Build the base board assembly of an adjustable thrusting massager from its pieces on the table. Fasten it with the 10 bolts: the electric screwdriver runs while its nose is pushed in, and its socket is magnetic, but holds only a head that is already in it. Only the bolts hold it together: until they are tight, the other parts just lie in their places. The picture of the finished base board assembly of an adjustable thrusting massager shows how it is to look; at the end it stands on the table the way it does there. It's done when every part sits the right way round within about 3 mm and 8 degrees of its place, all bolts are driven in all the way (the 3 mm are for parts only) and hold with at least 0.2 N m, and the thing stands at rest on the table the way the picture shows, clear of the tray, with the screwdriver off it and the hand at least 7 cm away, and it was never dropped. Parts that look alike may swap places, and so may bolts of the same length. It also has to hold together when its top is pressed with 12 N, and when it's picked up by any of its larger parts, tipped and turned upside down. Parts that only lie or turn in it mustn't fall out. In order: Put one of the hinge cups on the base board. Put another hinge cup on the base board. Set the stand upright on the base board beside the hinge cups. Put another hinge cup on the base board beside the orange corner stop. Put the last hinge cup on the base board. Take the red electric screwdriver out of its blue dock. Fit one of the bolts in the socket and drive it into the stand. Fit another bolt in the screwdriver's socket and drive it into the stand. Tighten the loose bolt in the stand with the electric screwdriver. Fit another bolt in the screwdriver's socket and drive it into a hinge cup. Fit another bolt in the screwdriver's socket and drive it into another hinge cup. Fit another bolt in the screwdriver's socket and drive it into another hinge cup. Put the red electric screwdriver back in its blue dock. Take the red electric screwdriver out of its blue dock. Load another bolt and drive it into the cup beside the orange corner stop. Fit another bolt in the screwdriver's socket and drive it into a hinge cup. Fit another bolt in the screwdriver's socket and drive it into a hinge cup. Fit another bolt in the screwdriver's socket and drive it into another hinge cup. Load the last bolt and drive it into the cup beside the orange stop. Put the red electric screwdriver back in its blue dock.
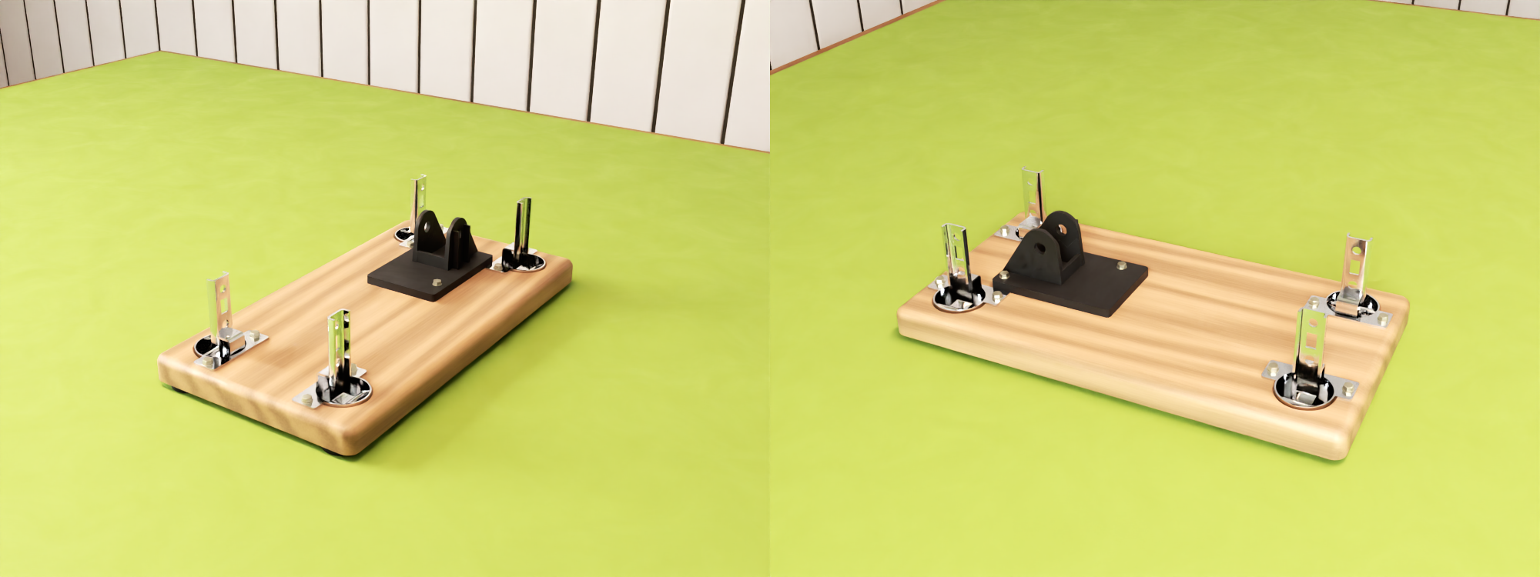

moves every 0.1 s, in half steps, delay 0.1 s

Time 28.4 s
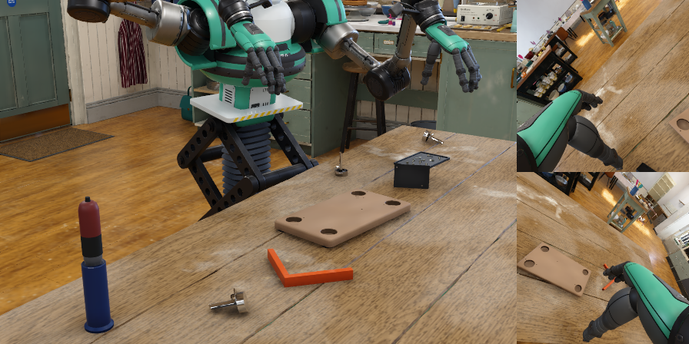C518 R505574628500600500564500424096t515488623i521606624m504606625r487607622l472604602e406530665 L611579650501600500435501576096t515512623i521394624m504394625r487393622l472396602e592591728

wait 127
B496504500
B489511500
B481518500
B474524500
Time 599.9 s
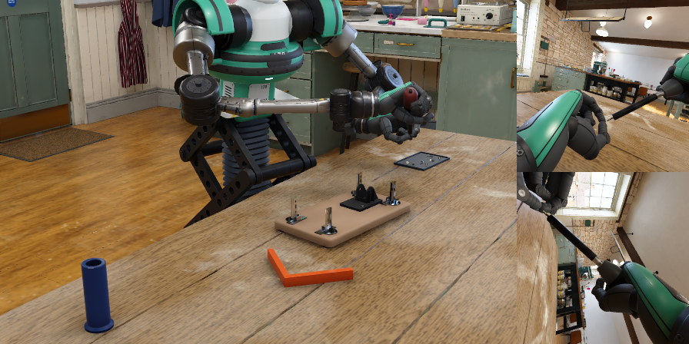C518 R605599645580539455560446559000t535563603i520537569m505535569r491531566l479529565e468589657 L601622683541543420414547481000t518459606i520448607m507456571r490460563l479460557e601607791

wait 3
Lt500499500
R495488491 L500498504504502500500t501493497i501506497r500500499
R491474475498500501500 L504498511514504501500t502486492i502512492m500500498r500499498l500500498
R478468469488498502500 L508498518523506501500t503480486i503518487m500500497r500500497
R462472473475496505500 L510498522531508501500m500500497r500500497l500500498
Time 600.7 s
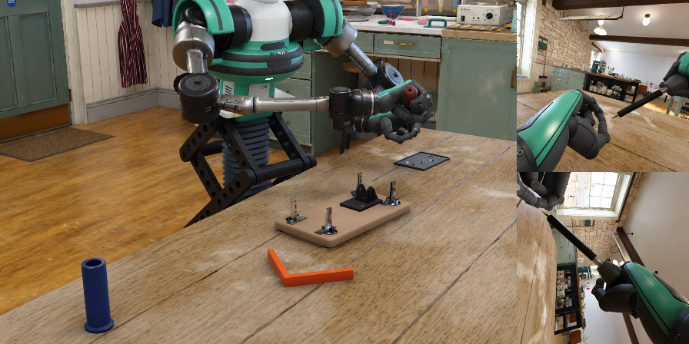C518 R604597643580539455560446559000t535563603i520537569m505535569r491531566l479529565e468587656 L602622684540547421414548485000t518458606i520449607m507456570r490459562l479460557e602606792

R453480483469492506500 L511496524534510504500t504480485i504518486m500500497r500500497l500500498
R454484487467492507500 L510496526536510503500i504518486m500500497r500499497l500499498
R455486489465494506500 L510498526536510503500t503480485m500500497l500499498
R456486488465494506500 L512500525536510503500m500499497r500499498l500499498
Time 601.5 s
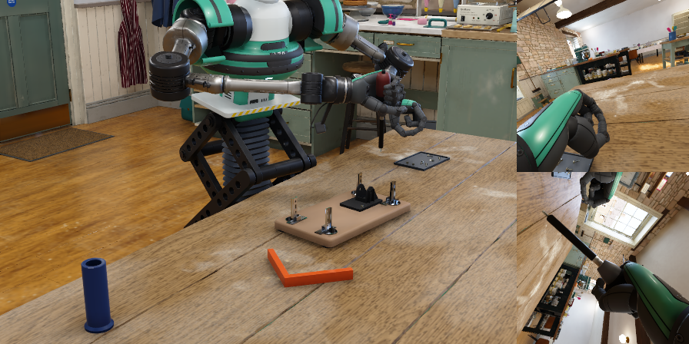C518 R586589636582521447556486582000t535563603i520537569m505535569r491531566l479529565e451573651 L606623695528582450412543521000t517457606i519449608m507455563r490458557l478459552e611593801

R455488489465494508500 L514498529536512503500i504517488m500500501
R457492490465492506500 L517500530537512504500
R463516491471494505500 L518500531535516505500t503483488i503515489
R474548494481496504500 L516500532533518506500t503485490i503513491l500500501
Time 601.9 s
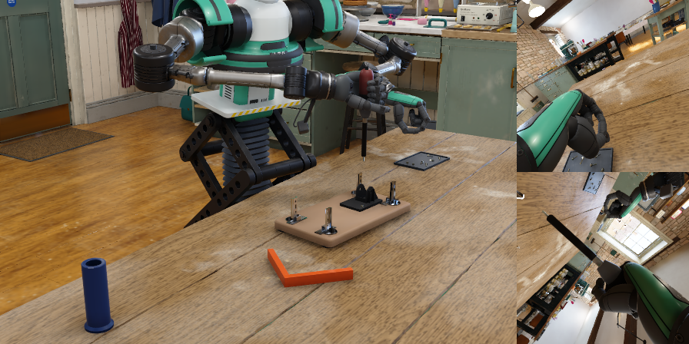C518 R577587634585510448551511585000t535563603i520537569m505535569r491531566l479529565e442569652 L609624702523593471414533539000t517458607i519449608m507455564r489458557l478458551e614586804

R487564498492498502500i500507488 L515502535532518507500m500501501r500500501
R495564498 L516502537529520511500l501501501
R500552500 L520502539528522512500m500500501
R501540502 L520502539528522512500t502486490
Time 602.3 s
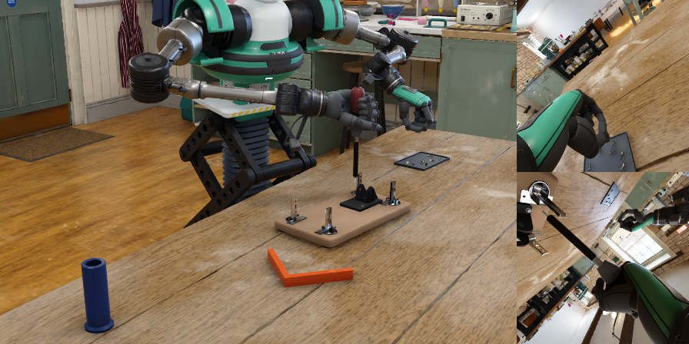C518 R573598633585507448550519585000t535564603i520537569m505535569r491531566l479529565e439576655 L612625710515599491419517557000t517458607i519449608m507456565r490458558l478459552e615579810

R501524502 L519504542526524513500t502488492i502511493
L519504542524526514500t502486491i502512492
L522504547522528515500t502489492i502509493m500500501r500500501l500500501
Rl500510483 L523506553520528514500t501494496i501505496m499501505r500500502l501502502
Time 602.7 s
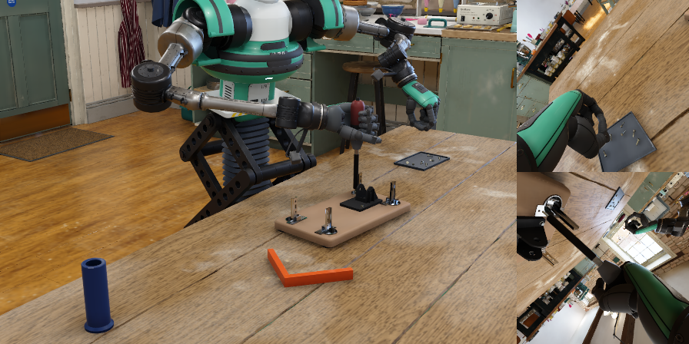C518 R573604633585506448550519585000t535564603i520537569m505535569r491531566l479529565e440581656 L616626720506599509430498572000t518458607i520449608m507455565r490458558l479459553e615570817

L525504557514528513500t500504499i499495499m499500506r500502507l501502506
Ri501507487 L524504558509528511500t500506500i499494500m500500506l500501505
L520504555505526509500t500506500i499494501m500500505
L517504550500524509500t500505501i499497501m500500502r500500502l500500502
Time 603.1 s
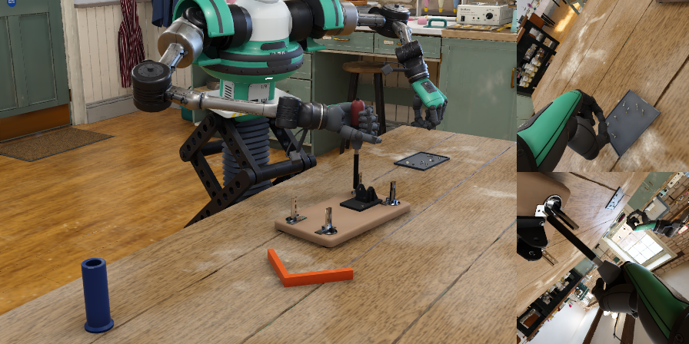C518 R573604633585506448550519585000t535564603i520537569m505535569r491531566l479529565e440581656 L621627732500598519447483583000t518461606i519445607m506456571r490460564l479461558e612560827

Rl499510483 L515504547498522508500t500506500i499495500m500500501
L515506547497520506500t500506500
R498498501499500503500 L515506547497520506500i499495500
L516506544495520507500t500504500
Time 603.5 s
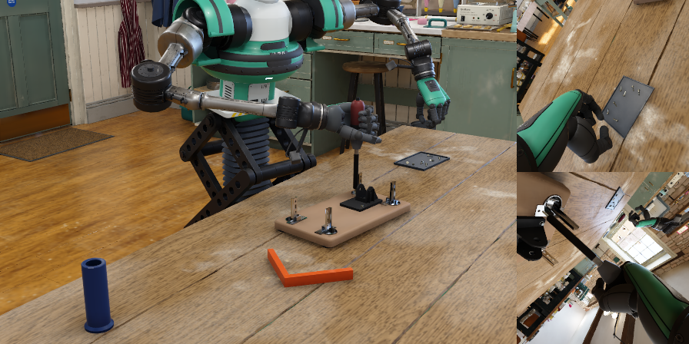C518 R573604633585506448550519585000t535564603i520537569m505535569r491531566l479529565e440581656 L624628742498598519463481591005t518468606i518439608m506456574r490460566l479461560e607550835

L512514533496516505500t499505501i499494500e484486516
L507526521497510502500t499510500i499490500
L502522508t498513502i498486500
L502510503t497514508i498484509
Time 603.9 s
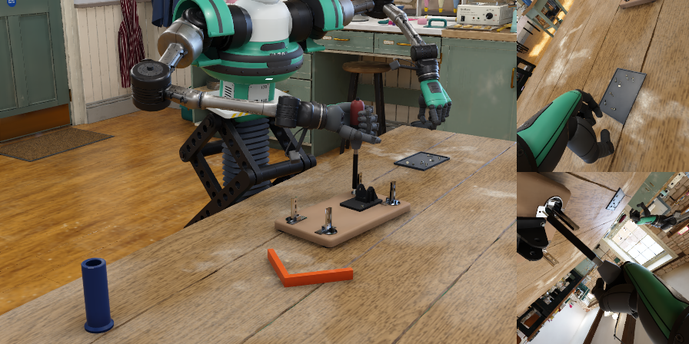C518 R573605633585507448550520584000t535564603i520537569m505535569r491531566l479529565e440580656 L627632749496599517475483595016t517475607i517432608m506456574r490460566l479461560e603547838

Lt498514514i498483517
Lt500513514i500487514
Lt501510508
Lt502505503
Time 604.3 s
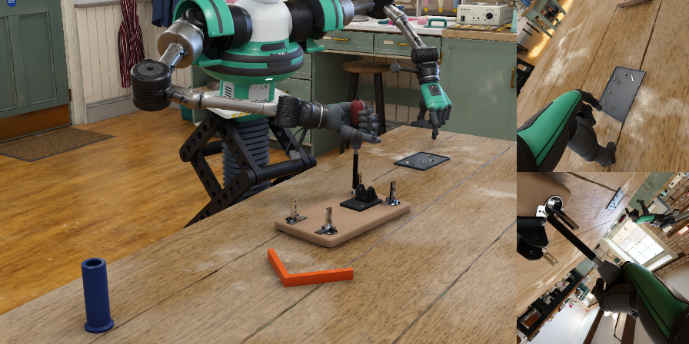C518 R573604633585507448550520584000t535564603i520537569m505535569r491531566l479529565e440580656 L627633749496599517475483595046t515494621i515409624m506456574r490460566l479461560e603547838

Lt500502501
hold
hold
hold
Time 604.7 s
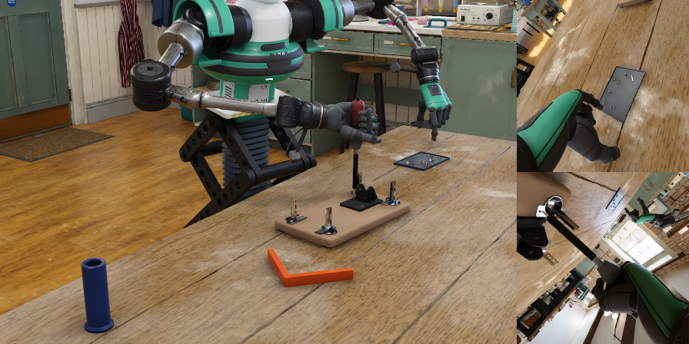C518 R573604633585507448550520584000t535564603i520537569m505535569r491531566l479529565e440580656 L627633749496599517475483595052t515499624i515408625m506456574r490460566l479461560e603547838

hold
hold
Rl498510484
Rl499510484
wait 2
Rl499510483
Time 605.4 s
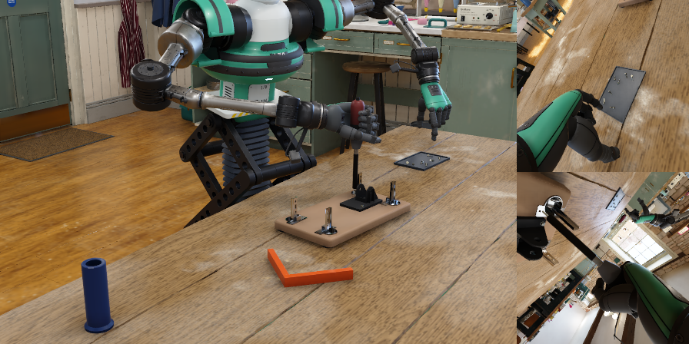C518 R573604633585507448550520584000t535564603i520537569m505535569r491531566l479529565e440580656 L627633749496599517475483595052t515499624i515408625m506456574r490460566l479461560e603547838

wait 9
Ri501507487
hold
hold
hold
hold
hold
hold
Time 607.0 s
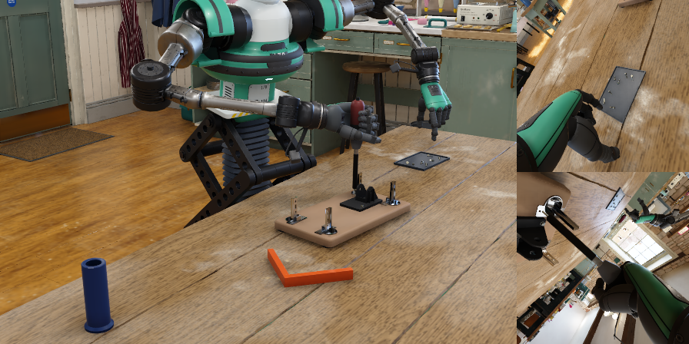C518 R573604633585507448550520584000t535564603i520537569m505535569r491531566l479529565e440580656 L627633749496599517475483595052t515499624i515408625m506456574r490460566l479461560e603547838

hold
hold
hold
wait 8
R502500499
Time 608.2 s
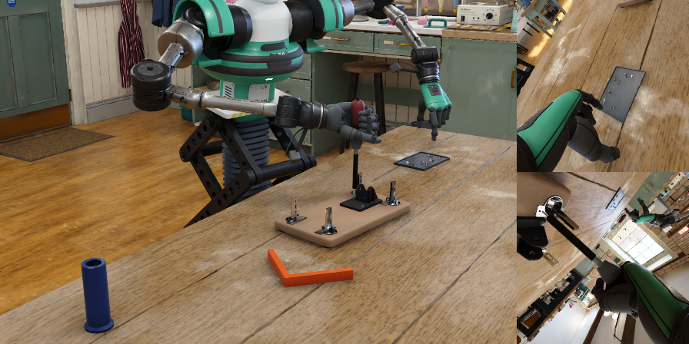C518 R573604633585507448550520584000t535564603i520537569m505535569r491531566l479529565e440580656 L627633749496599517475483595052t515499624i515408625m506456574r490460566l479461560e603547838

R507504501
R507504501l499510482
R503502501
R500500500
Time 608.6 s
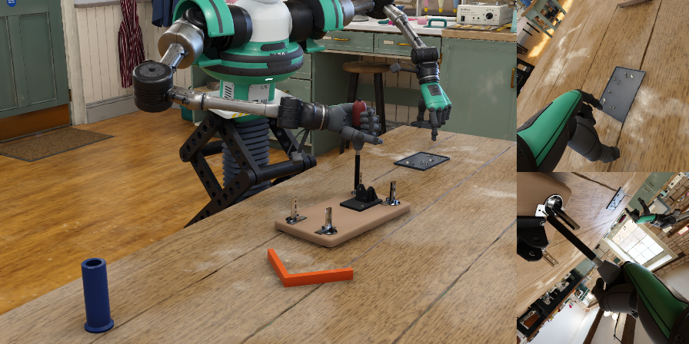C518 R574605633585507448550520585000t535564603i520537569m505535569r491531566l479529565e441581656 L627633749496599517475483595052t515499624i515408625m506456574r490460566l479461560e603547838

R498502501
hold
R500502500
R500502500
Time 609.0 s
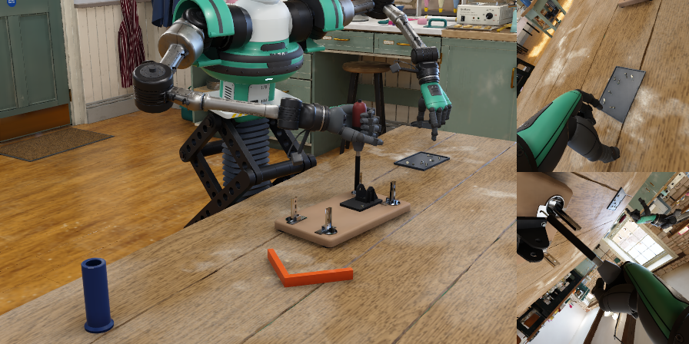C518 R574606633585507448550520584000t535564603i520537569m505535569r491531566l479529565e441581656 L627633749496599517475483595052t515499624i515408625m506456574r490460566l479461560e603547838

hold
hold
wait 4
R499500498
R498496497
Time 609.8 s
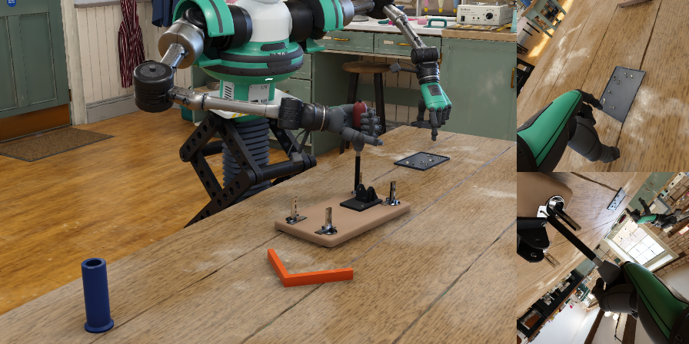C518 R574606633585507448550520585000t535564603i520537569m505535569r491531566l479529565e442581656 L627633749496599517475483595052t515499624i515408625m506456574r490460566l479461560e603547838

R497494495
hold
hold
R500498500
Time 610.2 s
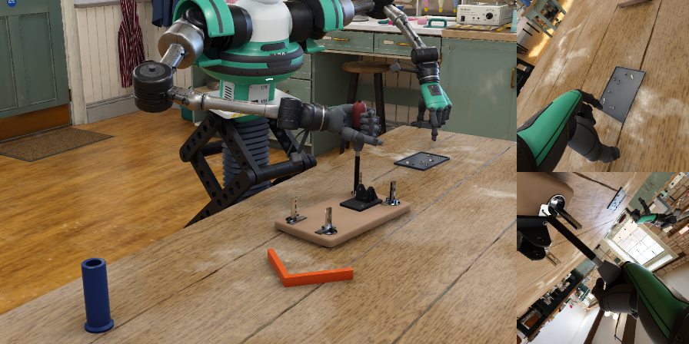C518 R574605632585507448550520585000t535564603i520537569m505535569r491531566l479529565e441581656 L627633749496599517475483595052t515499624i515408625m506456574r490460566l479461560e603547838

R500502500
R500504500
hold
hold
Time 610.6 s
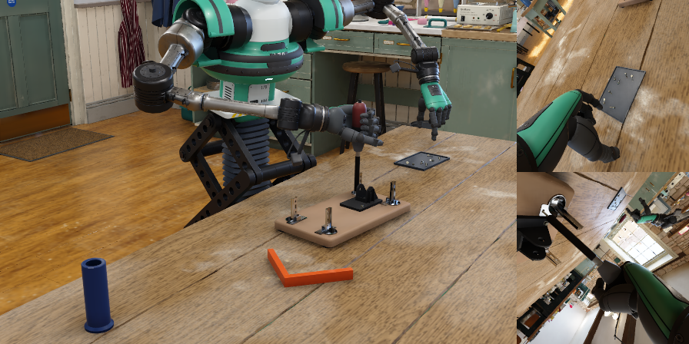C518 R574606632585507448550520585000t535564603i520537569m505535569r491531566l479529565e441581656 L627633749496599517475483595052t515499624i515408625m506456574r490460566l479461560e603547838

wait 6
R499498503
R499494503
hold
Rm499508488
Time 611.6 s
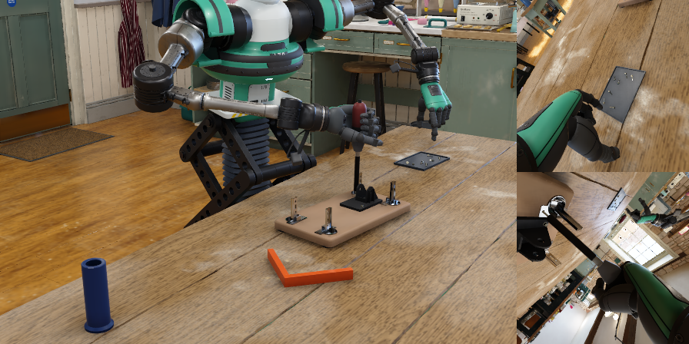C518 R574606632585507448550520585000t535564603i520537569m505535569r491531566l479529565e441581656 L627633749496599517475483595052t515499624i515408625m506456574r490460566l479461560e603547838

R498500501
R498502501l500510483
R498504501
hold
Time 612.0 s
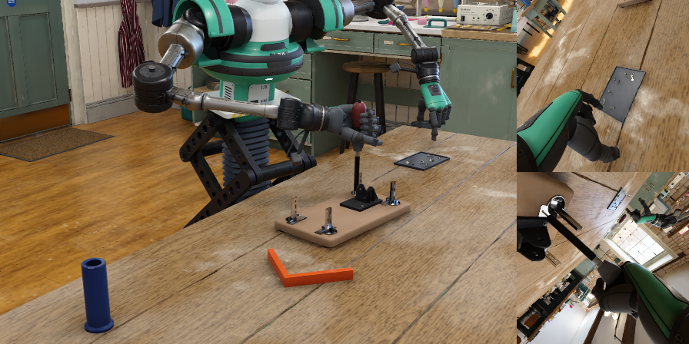C518 R574606632585507448550520584000t535564603i520537569m505535569r491531566l479529565e441581656 L627633749496599517475483595052t515499624i515408625m506456574r490460566l479461560e603547838

Rl499510483
R500500500
hold
hold
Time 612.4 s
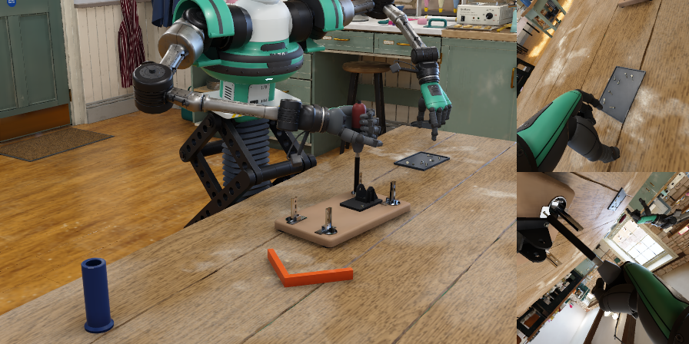C518 R574606632585507448550520584000t535564603i520537569m505535569r491531566l479529565e441582656 L627633749496599517475483595052t515499624i515408625m506456574r490460566l479461560e603547838

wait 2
R498500501i501507488
R498502501m500507488
R498504501
R500504500
R500504500
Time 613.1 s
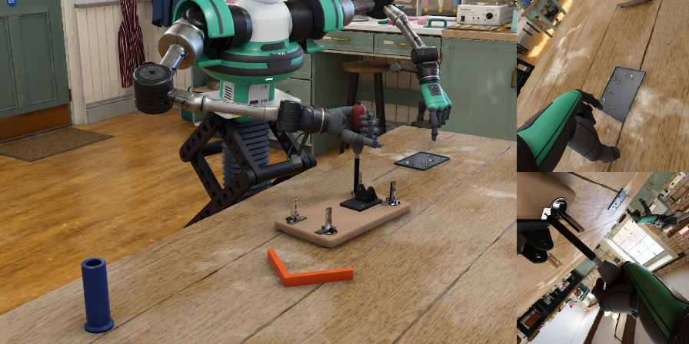C518 R574607632585507448550520584000t535564603i520537569m505535569r491531566l479529565e441582656 L627633749496599517475483595052t515499624i515408625m506456574r490460566l479461560e603547838

R502502499r498510484
R500502500
R500502500
hold
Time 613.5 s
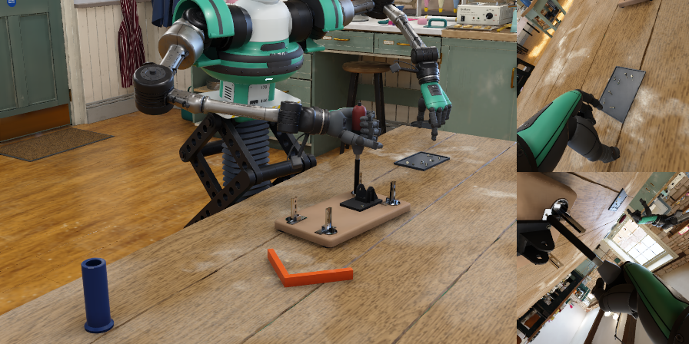C518 R574607632585507448550520585000t535564603i520537569m505535569r491531566l479529565e442582656 L627633749496599517475483595052t515499624i515408625m506456574r490460566l479461560e603547838

hold
hold
Rl499510483
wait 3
R498500501
R494500501r499510484
hold
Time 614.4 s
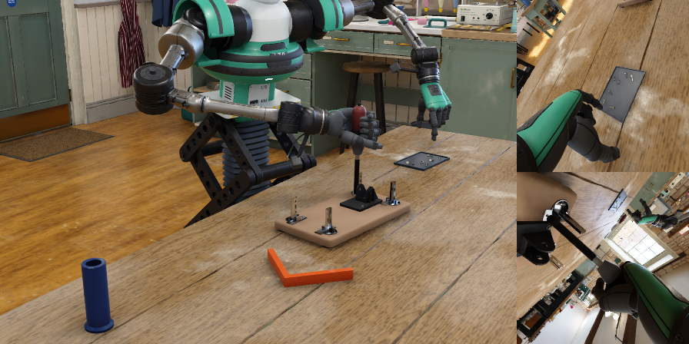C518 R574608632585507448550520585000t535564603i520537569m505535569r491531566l479529565e442582656 L627633749496599517475483595052t515499624i515408625m506456574r490460566l479461560e603547838

hold
R498500501
Ri501507487
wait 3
R498502501500500500500
R500506500
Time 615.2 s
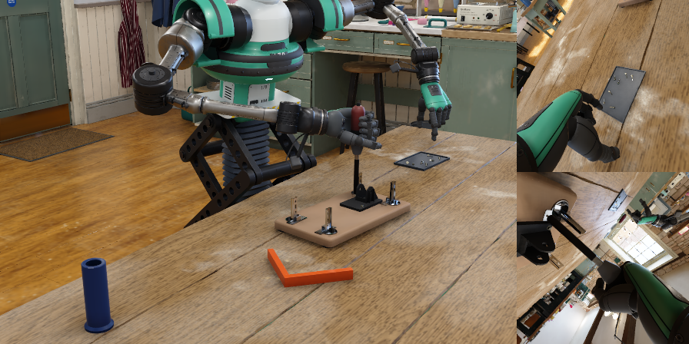C518 R574608632585507448550519584000t535564603i520537569m505535569r491531566l479529565e441583657 L627633749496599517475483595052t515499624i515408625m506456574r490460566l479461560e603547838

R502508499500500500500
R502508499
R500508500499500498500
hold
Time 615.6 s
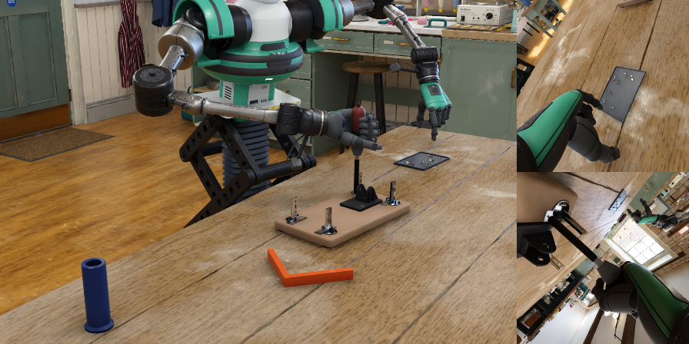C518 R574608632585507448550519584000t535564603i520537569m505535569r491531566l479529565e441583657 L627633749496599517475483595052t515499624i515408625m506456574r490460566l479461560e603547838

R500508500
R500508500
R500508500
R500508500
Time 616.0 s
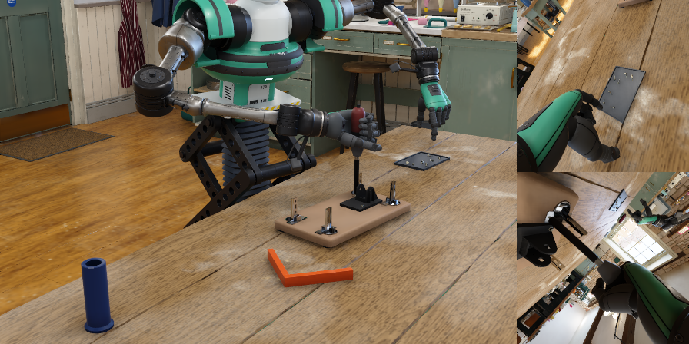C518 R574609632585507448550519584000t535564603i520537569m505535569r491531566l479529565e441584657 L627633749496599517475483595052t515499624i515408625m506456574r490460566l479461560e603547838

R500508500
R500510500
hold
hold
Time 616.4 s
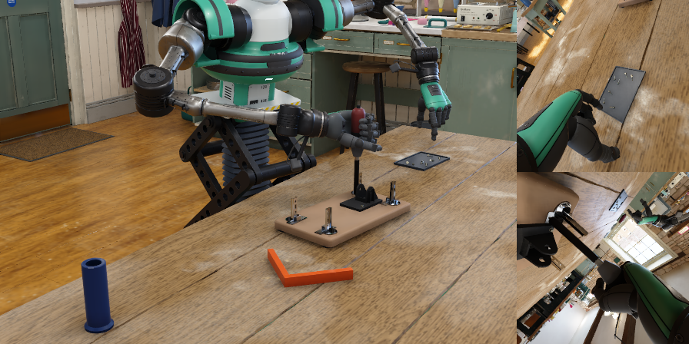C518 R574609632585507448550519584000t535564603i520537569m505535569r491531566l479529565e441584657 L627633749496599516475483595052t515499624i515408625m506456574r490460566l479461560e603547838

hold
Rm500508488
R500510500
hold
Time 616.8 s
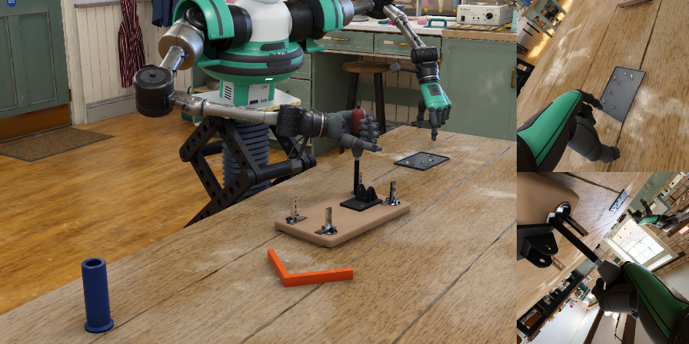C518 R574609632585507448550519584000t535564603i520537569m505535569r491531566l479529565e441584657 L627633749496599517475483595052t515499624i515408625m506456574r490460566l479461560e603547838

hold
Ri500507487
hold
hold
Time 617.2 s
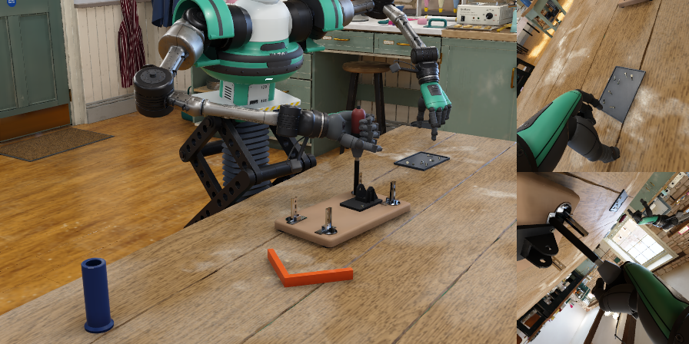C518 R574609632585507448550519584000t535564603i520537569m505535569r491531566l479529565e442584657 L627633749496599516475483595052t515499624i515408625m506456574r490460566l479461560e603547838

R500510500
hold
hold
hold
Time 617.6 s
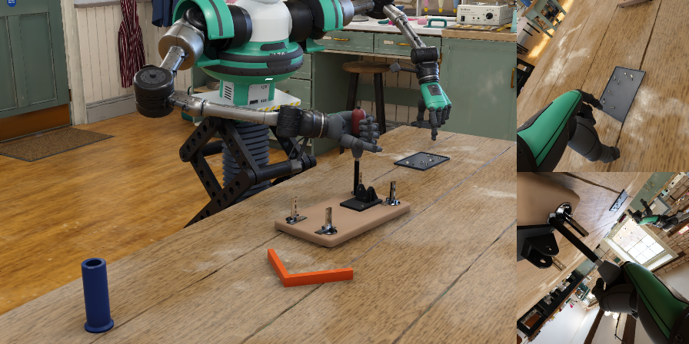C518 R574609632585507448550519584000t535564603i519537569m505536569r491531566l479529565e442584657 L627633749496599516475483595052t515499624i515408625m506456574r490460566l479461560e603547838

Ri501506487
R498510501
hold
hold
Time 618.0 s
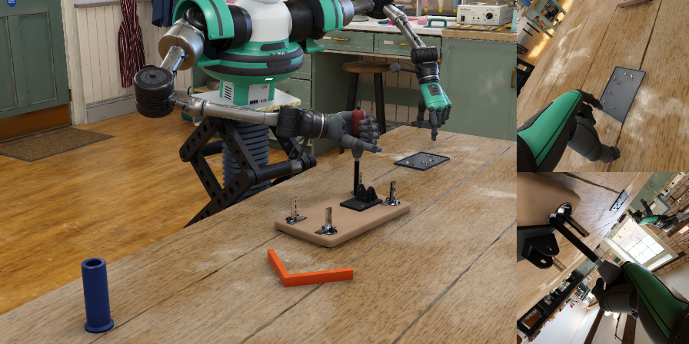C518 R574610632585507448550519584000t535564603i520537569m505536569r491531566l479529565e442584657 L627633749496599516475483595052t515499624i515408625m506456574r490460566l479461560e603547838

Rr499510484
hold
hold
R500510500500500500500
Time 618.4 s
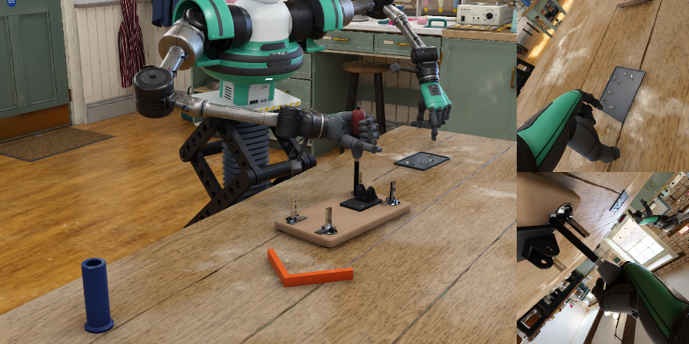C518 R574610632585507448550519584000t535564603i520537569m505536569r491531566l479529565e441585657 L627633749496599516475483595052t515499624i515408625m506456574r490460566l479461560e603547838

hold
hold
R498508501498500501500i501506487
R498510501
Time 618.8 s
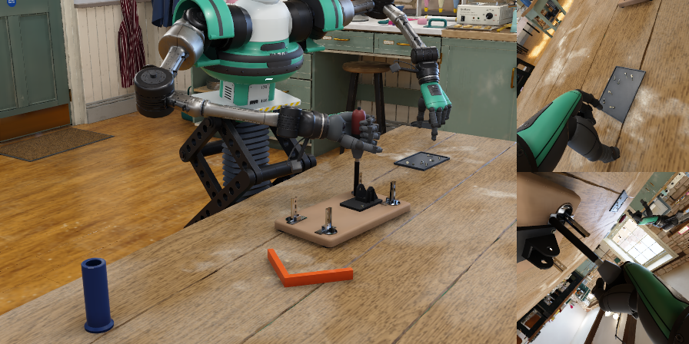C518 R574610632585507448550519585000t535564603i520537569m505536569r491531566l479529565e442584657 L627633749496599516475483595052t515499624i515408625m506456574r490460566l479461560e603547838

R498510501m500507488
hold
hold
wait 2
Re499526514
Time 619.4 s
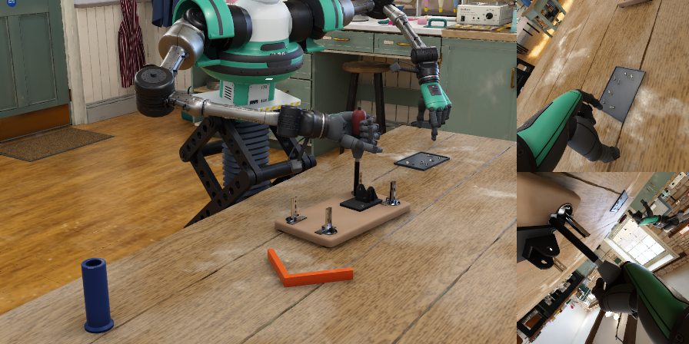C518 R574610632585508448550519585000t535564603i520537569m505536569r491531566l479529565e442584657 L627633749496599516475483595052t515499624i515408625m506456574r490460566l479461560e603547838

hold
hold
hold
hold
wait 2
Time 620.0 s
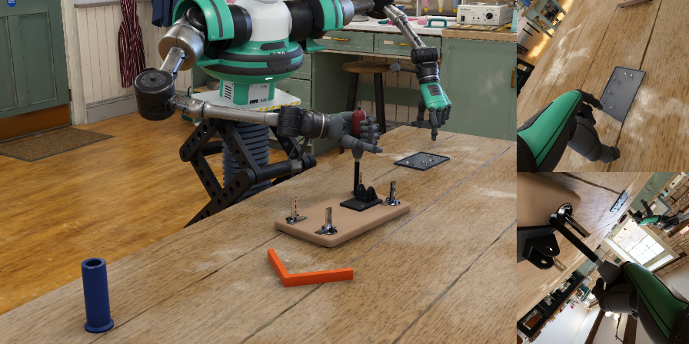C518 R574610632585508448550519585000t535564603i520537569m506536569r491531566l479529565e442586658 L627633749496599516475483595052t515499624i515408625m506456574r490460566l479461560e603547838

R496506498501500497500
R490498490507500492500
R484494484514500488500
R478498478516500484500
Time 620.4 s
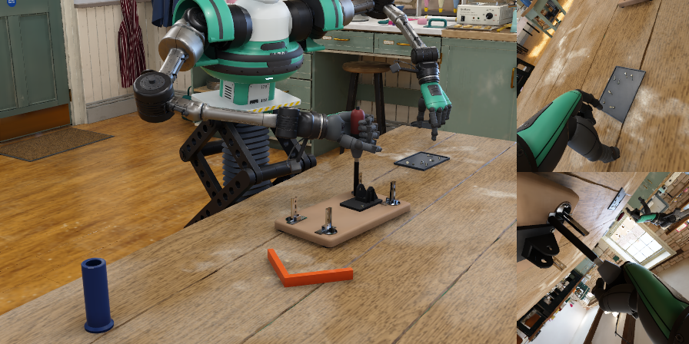C518 R573609631585507448551514585000t535564603i520537569m506536569r491531566l479529565e441588659 L627633749496599517475483595052t515499624i515408625m506456574r490460566l479461560e603547838

R475504475520500482500
R474506474521500481500
R476508474521500481500
R476508474520500482500
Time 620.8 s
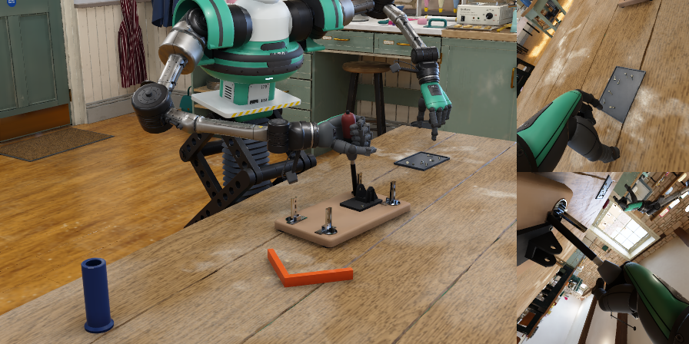C518 R568609626586503449551495586000t535564603i520537569m506536569r491531566l479529565e440595664 L627633749496599517475483595052t515499624i515408625m506456574r490460566l479461560e603546838

R478508478515500487500
R488504486509500492500m500507487
R492500493504500495500
R494492497
